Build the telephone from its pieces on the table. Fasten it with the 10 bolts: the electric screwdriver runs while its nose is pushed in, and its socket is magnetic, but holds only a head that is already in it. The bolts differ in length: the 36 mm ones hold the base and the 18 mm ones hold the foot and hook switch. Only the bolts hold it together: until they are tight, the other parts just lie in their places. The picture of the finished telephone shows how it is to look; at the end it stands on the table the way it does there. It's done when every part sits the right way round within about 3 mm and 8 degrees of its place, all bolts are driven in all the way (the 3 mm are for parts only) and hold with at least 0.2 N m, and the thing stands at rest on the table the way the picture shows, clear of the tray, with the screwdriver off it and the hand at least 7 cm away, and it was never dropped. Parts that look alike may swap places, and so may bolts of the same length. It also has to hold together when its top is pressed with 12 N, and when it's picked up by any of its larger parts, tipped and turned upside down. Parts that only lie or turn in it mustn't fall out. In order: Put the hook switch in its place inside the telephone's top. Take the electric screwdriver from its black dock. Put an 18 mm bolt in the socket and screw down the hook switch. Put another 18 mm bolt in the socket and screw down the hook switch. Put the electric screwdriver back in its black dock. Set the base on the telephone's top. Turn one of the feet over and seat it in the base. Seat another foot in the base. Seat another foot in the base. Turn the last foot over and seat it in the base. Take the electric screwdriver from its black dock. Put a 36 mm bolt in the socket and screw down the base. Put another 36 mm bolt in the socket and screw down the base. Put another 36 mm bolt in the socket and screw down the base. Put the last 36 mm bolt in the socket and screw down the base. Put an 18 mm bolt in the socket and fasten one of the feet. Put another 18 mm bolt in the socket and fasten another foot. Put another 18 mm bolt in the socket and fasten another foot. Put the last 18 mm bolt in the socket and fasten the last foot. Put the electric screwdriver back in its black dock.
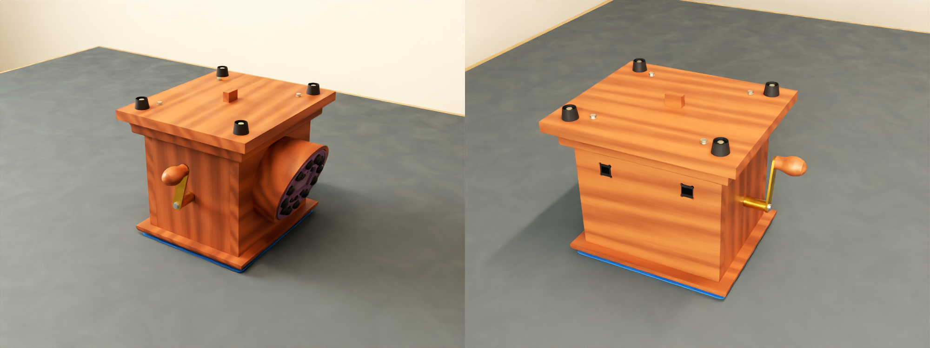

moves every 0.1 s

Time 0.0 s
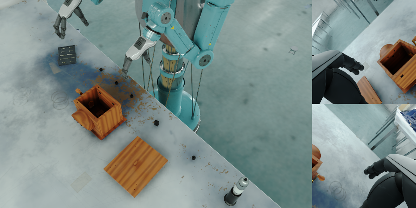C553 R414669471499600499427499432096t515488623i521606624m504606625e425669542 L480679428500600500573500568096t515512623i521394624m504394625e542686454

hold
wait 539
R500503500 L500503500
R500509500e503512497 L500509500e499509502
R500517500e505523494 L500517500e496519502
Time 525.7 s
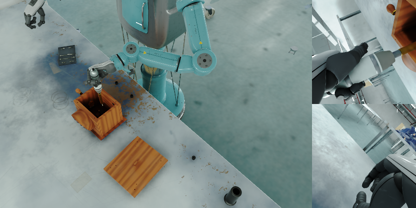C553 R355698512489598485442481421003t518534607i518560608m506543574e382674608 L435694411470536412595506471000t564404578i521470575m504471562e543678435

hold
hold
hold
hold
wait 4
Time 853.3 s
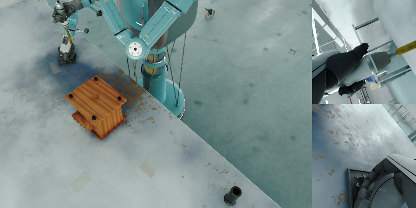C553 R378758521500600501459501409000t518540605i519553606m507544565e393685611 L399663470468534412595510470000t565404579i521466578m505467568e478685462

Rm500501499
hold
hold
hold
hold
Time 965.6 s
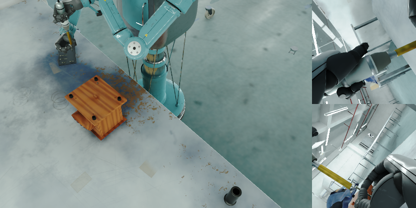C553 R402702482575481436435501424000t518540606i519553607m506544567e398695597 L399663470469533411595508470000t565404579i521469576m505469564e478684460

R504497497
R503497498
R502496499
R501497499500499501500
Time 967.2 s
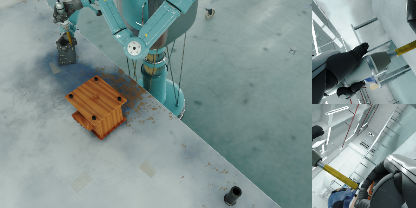C553 R403700481575482436435500424000t518540606i519553607m506544567e397695597 L399663470469534411595508470000t565404579i521469576m505469564e478684461

R501500499500506500500
R501499499500504500500
R501499499 Lm500497493
R502499499
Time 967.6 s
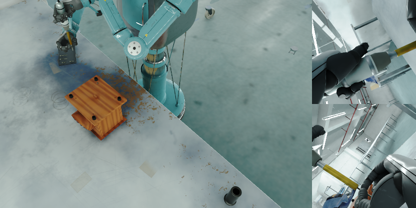C553 R403700480570482431430500428000t518540606i519553607m506544567e400697599 L399663470469533411595508470000t565404579i521469576m505469564e478684460

R502500500500498500500
R502500501500495500500
R500499501500493500500
R499499501500493500500
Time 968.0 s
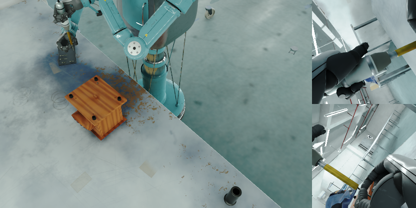C553 R404700481574481436435500424000t518540606i519553607m506544567e398695598 L399663470469533411595508470000t565404579i521469575m505469564e478684460

R499500501500493500500
R498500501500494500500
R498500500500496500500
R498500500500498500500
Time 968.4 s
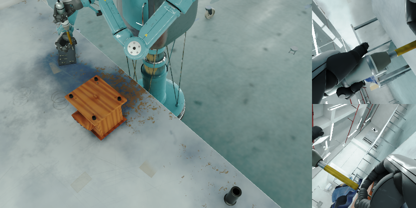C553 R403700481579481442441500419000t518540606i519553607m506544568e394692595 L399663470469534411595508470000t565404579i521469575m505469564e477684460

R500500499
R500499499500502500500
R500499500500504500500
R501500500500505500500 Lm500496493
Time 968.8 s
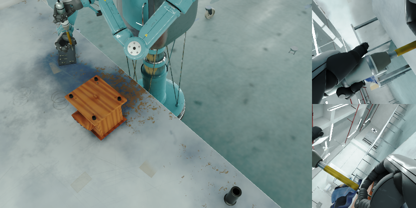C553 R403700481578481440439500420000t518540606i519553607m506544568e395693596 L399663470469534411595508470000t565404579i521469575m505469564e478684460

R501501500500504500500
R501502500500503500500
R501504500
R500506500
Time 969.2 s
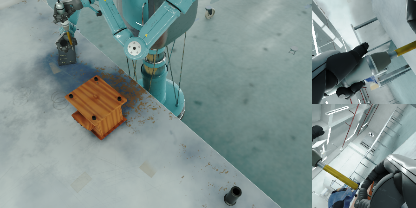C553 R403700481575481437436500423000t518540606i519553608m506544568e397694597 L399663470469533411595508470000t565404579i521469575m505469564e478684460

R500508500
R500509500
R500510500
R500510500
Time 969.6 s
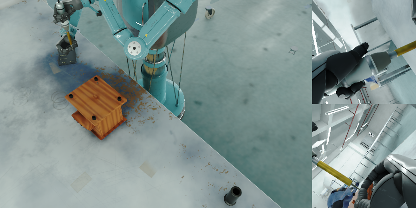C553 R403704481575481437436500423000t518540606i519553608m506544568e398695596 L399663470469533411595508470000t565404579i521469575m505469564e478684460

R500510500
R501508500
R501507500
R500504500
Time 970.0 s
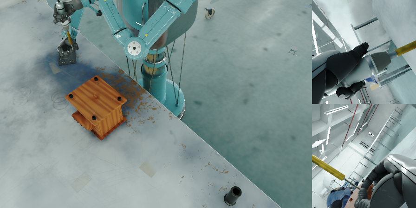C553 R403707481575481437436500423000t518541606i519552607m506544568e399697595 L399663470469533411595508470000t565404579i521469575m505469564e478684460

R499503500t500501499i500499500
hold
R500500500
hold
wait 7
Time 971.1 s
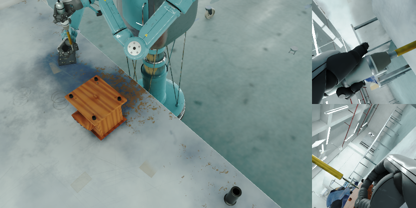C553 R403708481575481437436500423000t518541606i519552607m506544568e399697594 L399663470469533411595508470000t565404579i521469575m505469564e478684460

hold
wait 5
R497501503m500500501
R493503507t499500500i500501500m500500502
R486506512t500494501i499507501
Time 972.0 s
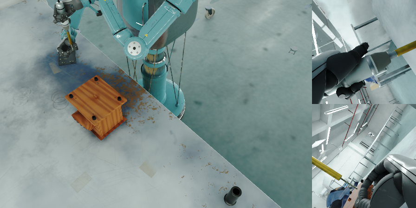C553 R402709482575481437436500423000t518541606i519552607m506544568e399696595 L399663470469533411595508470000t565404579i521469575m505469564e478684460

R481507517t500493501i499508501m500500502
R483505515m500500502
R492502508m500500502
Rm500500502
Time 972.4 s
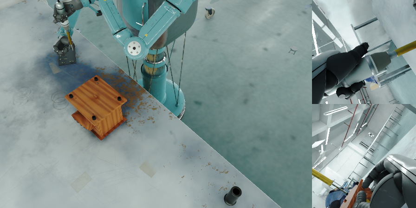C553 R395711487575481437436501423002t518535607i518560608m506543571e397695597 L399663470469533411595508470000t565404579i521469575m505469564e478684460

Rm500500502
Rm500500502
R500500500m500500502
hold
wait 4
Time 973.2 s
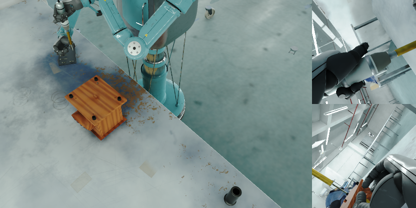C553 R396711487575481437436500423003t518534607i518560608m507543574e397695597 L399663470469533411595508470000t565404579i521469575m505469564e478684460

hold
hold
hold
hold
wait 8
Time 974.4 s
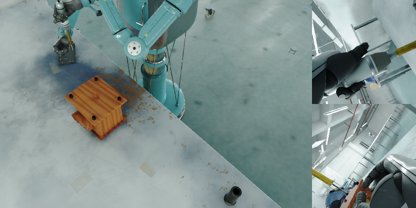C553 R396711487575481437436500423003t518534607i518560608m507543574e397695597 L399663470469533411595508470000t565404579i521469575m505469564e478684460

hold
hold
hold
hold
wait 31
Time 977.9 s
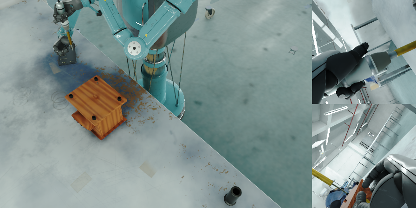C553 R396711487575481437436500423003t518534607i518560608m507543574e397695597 L399663470469533411595508470000t565404579i521469575m505469564e478684460

hold
hold
hold
hold
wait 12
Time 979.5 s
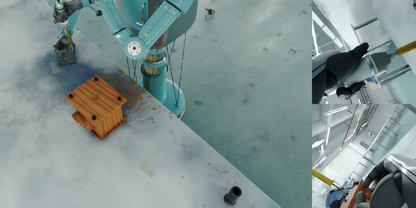C553 R396711487575481437436500423003t518534607i518560608m507543574e397695597 L399663470469533411595508470000t565404579i521469575m505469564e478684460

hold
hold
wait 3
R499500500500502500500 L501499499
R496500500501504500500 L501499497
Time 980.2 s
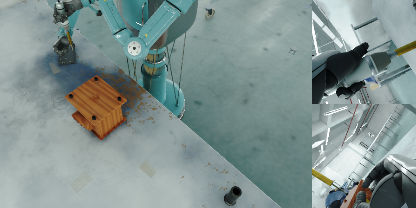C553 R395711487575481436435500424003t518534607i518560608m507543574e398695597 L399663470469533411595508470000t565404579i521469575m505469564e478684460

R493500500501508501500 L503500494
R489501500501513501500 L504500491
R487502500501517501500 L505501487
R486501501501518501500 L506501484
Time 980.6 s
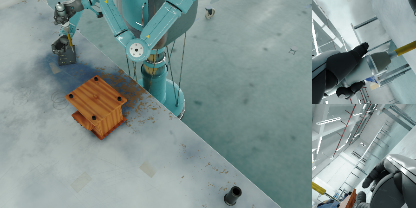C553 R391711486563483424423501436003t518534607i518560608m507543574e403698601 L400663466469533411595508470000t565404579i521469575m505469564e480684458

R485501502501519501500 L508501481
R484501503502519502500 L509500478
R484502505503519502500 L509501476
R485503506504518502500 L509500476
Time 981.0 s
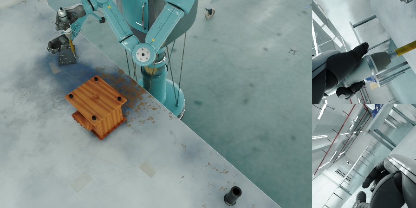C553 R383712487541487410409500459003t518534607i518560608m507543574e414704603 L404663457469533411595508470000t565404579i521469575m505469564e487685452

R486504506505518502500 L509501477
R486504506506518502500 L509501477
R486505507506518502500 L509502476
R486505508507517501500 L509501476
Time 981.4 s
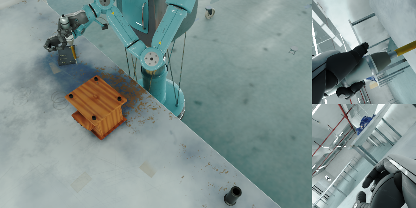C553 R377713489520495402402499480003t518534607i518560608m507543574e429709600 L407664449469533411595508470000t565404579i521469575m505469564e494685446

R487506509508517501500 L509500476
R488507510510516501500 L509501477
R489507510511515500500 L510501476
R489507510511515499500 L510501476e520494486
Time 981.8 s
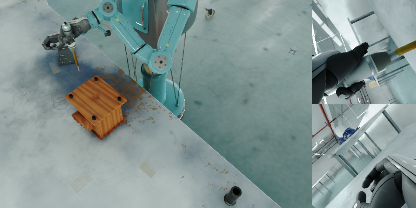C553 R370717493494510401400498506003t518534607i518560608m507543574e443712594 L412665437469533411595508470000t565404579i521469575m505469563e503685441

R490508510512515499500 L509501476501500499500
R491510511513514498500e523500480 L509500476
R492510512514513497500 L509501476501500500500
R493510512514512496500e508500490 L509501477
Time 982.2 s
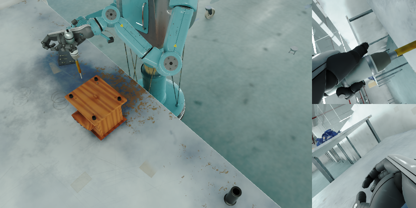C553 R365722498475528407403498526003t518534607i518560608m507543574e452712586 L416665427469534411595508470000t565404579i521469575m505469563e511682437

R495510512515510496500 L509501476
R495510513515510495500e498500497 L509501476
R496510513515510494500e494500498 L509501476
R497510513515509494500e490501500 L510501476
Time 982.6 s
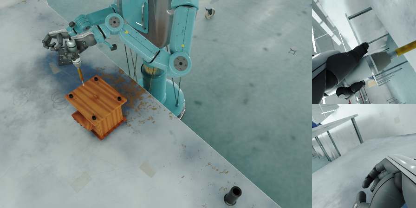C553 R362726503466546418407497538003t518534607i518560608m507543574e452712584 L419666419469534411595508470000t565404579i521469575m505469563e519680433

R498510513516508493500e486501501 L509501476
R499510513516507493500e483501502 L509501476
R500510513516506492500e481501501 L509501476
R501510513516505491500e480501500 L509501476
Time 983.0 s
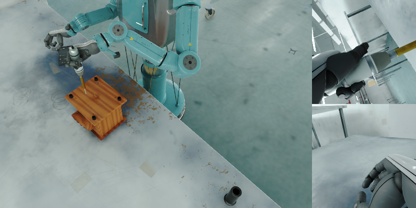C553 R361732510463569438412496548003t518534607i518560608m507543574e446713585 L424667407469534411595508470000t565404579i521469575m505469563e527677431

R502509513516505491500e479500499 L509501476501500499500
R502508514516505491500e478499498 L509500477
R503508514516505490500e477498497 L509500477
R504508513516504490500e476497497 L509502478
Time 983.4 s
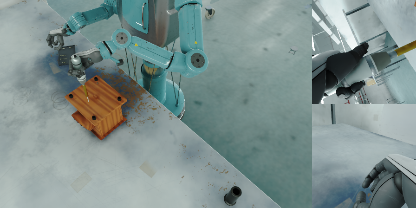C553 R362736517468585458416495553003t518534607i518560608m507543574e437712584 L428667397469535412595508470000t565404579i521469575m505469563e533674429

R504507512516503490500e476496497 L508503480
R505506513516502489500e476496496 L507504484
R506505513516502489500e476495496 L505504487
R506503513515502489500 L504505490
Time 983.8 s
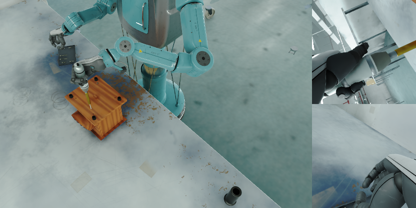C553 R365740523480596480417494555003t518534607i518560608m507543574e427711583 L431669390469535412595508470000t565404579i521469575m505469563e537672429

R505504513515502490500 L503506493
R505507511514502490500 L502507496
R504511509511501492500e493498494 L501506498
R503516506507501495500 L500504500
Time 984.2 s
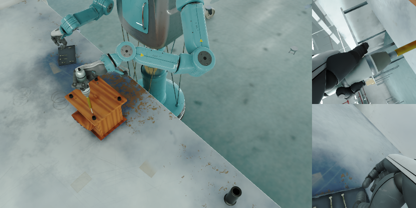C553 R367743528493600500418494556003t518534607i518560608m507543574e423709579 L432672388469535411595508470000t565404579i521469575m505469563e538672429

R502517504 L500503501
R501514501501500499500
R500509500 L501501501
R500504500
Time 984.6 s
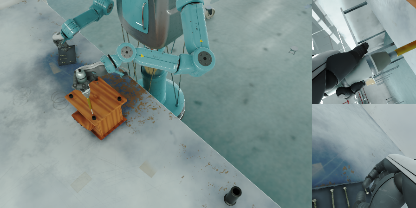C553 R368749529495600503418494557003t518534607i518560608m507543574e424709579 L432673388469535412595508470000t565404579i521469575m505469563e539673430

hold
L500499500
hold
hold
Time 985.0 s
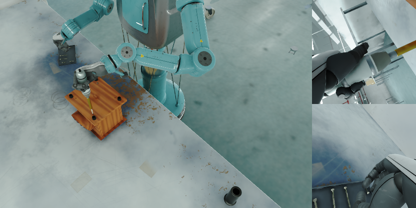C553 R368749529495600503418494557003t518534607i518560608m507543574e424710579 L432673388469535411595508470000t565404579i521469575m505469563e539673430

hold
hold
hold
hold
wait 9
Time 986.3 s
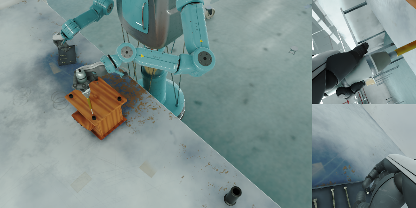C553 R368749529495600503418494557003t518534607i518560608m507543574e424710579 L432673388469535411595508470000t565404579i521469575m505469563e539673430

hold
hold
hold
hold
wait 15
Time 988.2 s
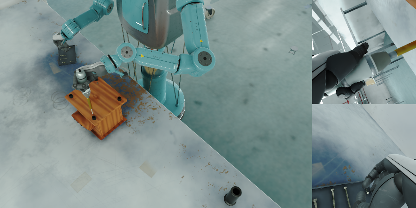C553 R368749529495600503418494557003t518534607i518560608m507543574e424710579 L432673388469535411595508470000t565404579i521469575m505469563e539673430

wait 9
L500500500
L501501500
L501502500
L500502500
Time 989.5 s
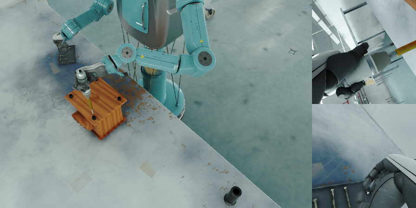C553 R368749529495600503418494557003t518534607i518560608m507543574e424710579 L432673388469535411595508470000t565404579i521469575m505469563e539673430

L500502500
L500502501
hold
L500501501
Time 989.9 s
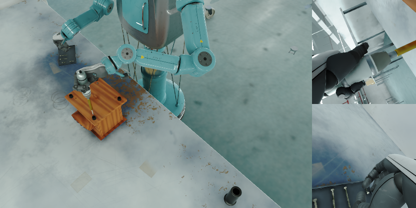C553 R368749529495600503418494557003t518534607i518560608m507543574e424710579 L432674388469535411595508470000t565404579i521469575m505469563e539673430

L500502501
L500503500
L500503500
L500504500
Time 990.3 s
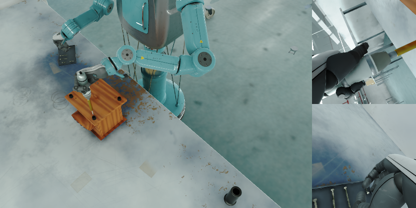C553 R368749529495600503418494557003t518534607i518560608m507543574e424710579 L432676388469535412595508470000t565404579i521469575m505469563e539674430

L500505501
L501505500
L501505500
L500505500
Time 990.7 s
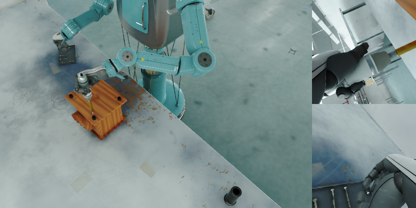C553 R368749529495600503418494557003t518534607i518560608m507543574e424710579 L432678388469535411595508470000t565404579i521469575m505469563e539675431

L500505500
L500505500
L500505501
L500504501
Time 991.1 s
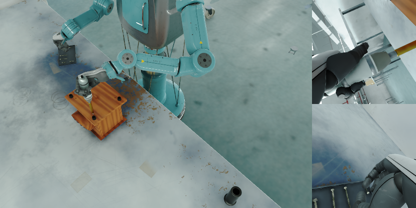C553 R368749529495600503418494557003t518534607i518560608m507543574e424710579 L432680388469535411595508470000t565404579i521469575m505469563e539676432

hold
L500500500
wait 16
L500501500
hold
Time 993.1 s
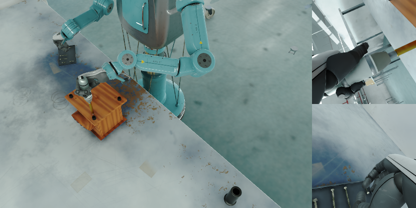C553 R368749529495600503418494557003t518534607i518560608m507543574e424710579 L432681388469535411595508470000t565404579i521469575m505469563e539676432

L500502501
L500503501
L500505500
L500507500
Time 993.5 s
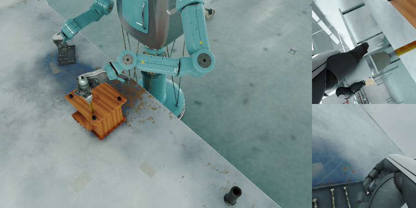C553 R368749529495600503418494557003t518534607i518560608m507543574e424710579 L432682388469535412595508470000t565404579i521469575m505469563e539677432

L500508500
L500508500
hold
hold
